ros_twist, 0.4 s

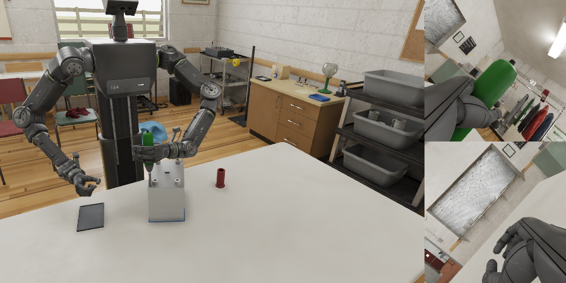R 422 -233 175, 64 77 0, 77 -64 -1, 4, tips 15 28 91, 15 51 92, 6 37 62, -8 34 55, -18 32 50. L 478 -100 328, -52 -85 9, -84 48 -25, 0, tips 14 -47 101, 17 -63 104, 4 -37 104, -10 -50 102, -23 -51 91. Base. Camera 1340 -369 791, -74 51 -44, 54 84 5

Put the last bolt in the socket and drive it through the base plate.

right_twist: {linear: {x: 0.000, y: 0.000, z: 0.000}, angular: {x: 0.00, y: 0.00, z: 0.00}}
right_gripper: {position: 0.004}
right_thumb: {thumb_x: 0.000, thumb_y: 0.000, thumb_z: 0.000}
right_index: {index_x: 0.000, index_y: 0.000, index_z: 0.000}
right_middle: {middle_x: 0.000, middle_y: 0.000, middle_z: 0.000}
right_ring: {ring_x: 0.000, ring_y: 0.000, ring_z: 0.000}
right_little: {little_x: 0.000, little_y: 0.000, little_z: 0.000}
left_twist: {linear: {x: -0.001, y: 0.001, z: 0.000}, angular: {x: 0.00, y: 0.00, z: 0.00}}
left_gripper: {position: 0.000}
left_thumb: {thumb_x: 0.000, thumb_y: 0.000, thumb_z: 0.000}
left_index: {index_x: 0.000, index_y: 0.000, index_z: 0.000}
left_middle: {middle_x: -0.001, middle_y: 0.006, middle_z: -0.005}
left_ring: {ring_x: 0.000, ring_y: 0.000, ring_z: 0.000}
left_little: {little_x: 0.000, little_y: 0.000, little_z: 0.000}
cmd_vel: {linear: {x: 0.000, y: 0.000}, angular: {z: 0.000}}
